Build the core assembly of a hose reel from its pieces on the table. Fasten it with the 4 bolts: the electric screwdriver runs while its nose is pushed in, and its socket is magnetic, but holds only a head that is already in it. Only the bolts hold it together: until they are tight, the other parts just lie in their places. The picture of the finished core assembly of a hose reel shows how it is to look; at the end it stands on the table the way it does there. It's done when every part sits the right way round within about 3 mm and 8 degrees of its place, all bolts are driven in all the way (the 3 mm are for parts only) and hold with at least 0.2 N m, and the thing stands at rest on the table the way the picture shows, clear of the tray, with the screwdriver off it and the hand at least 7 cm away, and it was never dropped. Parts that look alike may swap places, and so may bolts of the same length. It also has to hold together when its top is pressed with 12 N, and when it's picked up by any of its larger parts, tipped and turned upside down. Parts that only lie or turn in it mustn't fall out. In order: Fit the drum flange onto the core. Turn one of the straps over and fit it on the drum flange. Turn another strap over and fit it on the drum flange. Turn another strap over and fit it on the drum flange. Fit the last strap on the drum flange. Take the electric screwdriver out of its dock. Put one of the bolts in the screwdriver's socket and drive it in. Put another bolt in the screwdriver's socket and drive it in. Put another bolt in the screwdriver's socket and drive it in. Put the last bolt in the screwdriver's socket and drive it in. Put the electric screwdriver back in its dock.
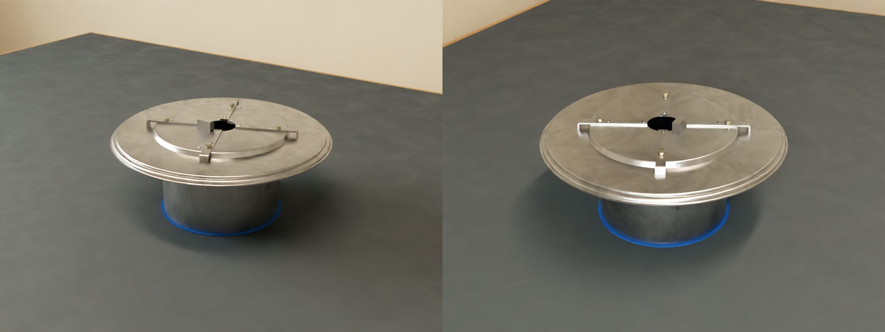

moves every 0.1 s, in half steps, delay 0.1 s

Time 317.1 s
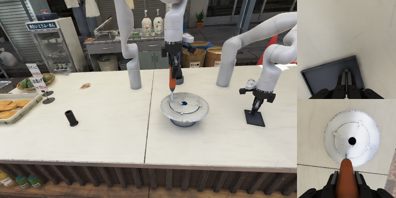C536 R523572407501600498506498400031e471469462 L633634399500600501562499578002e690507425

R502484499 L491466496499494507500
R504474495500500496500 L477460492502490515500
R515464487500502491500 L459458489504484523500
R531468478499502482500 L445460483508478530500
R548478471500502475500 L434464480508476535500
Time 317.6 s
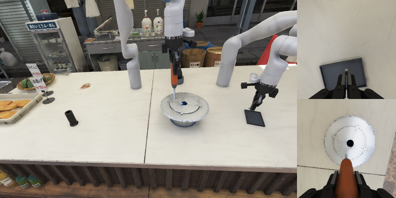C536 R526567405506600498505498400031e469468463 L627624397488599501554506584002e694505431

R562484463497502467500 L426466479509474536500
R569488459498502464500 L424466479511474535500
R571486455497502463500 L421466478513476536500e531554485
R574482456497502463500 L422466475513476536500
R574484460497502463500 L423466474516476537500
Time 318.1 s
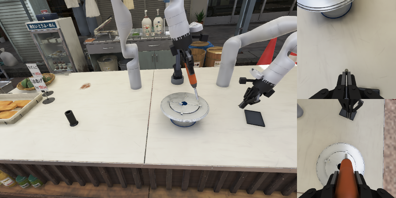C536 R543563395535594496502495400031e466470458 L607615391457590505530510595002e701514431

R567488464497502467500 L424466476516478537500
R554496470499502473500 L430466478516480532500
R541504479499502482500 L438468480513484527500
R524512489 L453472485512488521500
R513516499500500496500 L469478490508492514500
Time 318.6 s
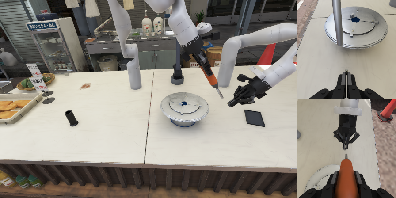C536 R557562387555583494499494400031e463474449 L589606386433574506511502599002e705527425

R507514501 L484482495
R504510500 L495490498
L500496500
hold
hold
